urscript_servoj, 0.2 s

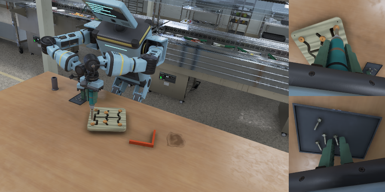R joints 113 32 -106 120 -104 76 159, 391 -108 16, 0 0 -100, -93 -36 0, 13. L joints 125 19 -87 63 92 -96 44, 634 142 202, 1 0 -100, -1 -100 0, 30. Torso joints 373. Base. Camera 1470 762 838, -81 -32 -50, -42 90 11
servoj([1.9766, 0.5612, -1.8471, 2.0960, -1.8217, 1.3305, 2.7771]) # right
rq_move(226) # right
servoj([2.1789, 0.3356, -1.5254, 1.1023, 1.6082, -1.6731, 0.7630]) # left
rq_move(185) # left
set_torso([0.373])
set_base([0.000, 0.000, 0.0000])

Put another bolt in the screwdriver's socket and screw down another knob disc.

servoj([2.1818, 0.3332, -1.5238, 1.0938, 1.6087, -1.6764, 0.7568]) # left
rq_move(252) # left
